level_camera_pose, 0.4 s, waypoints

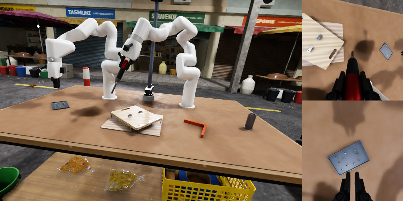R -617 239 927, -8 100 4, -16 -5 99, 9. L -154 77 864, -39 91 -17, -92 -36 18, 30. Camera 391, 2 32 95, 100 -7 0
R346560482492600504484495599009 L462519466461591483408464518030

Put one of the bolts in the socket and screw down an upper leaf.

R342558485489599510443486581009 L462519466461590482408464518015
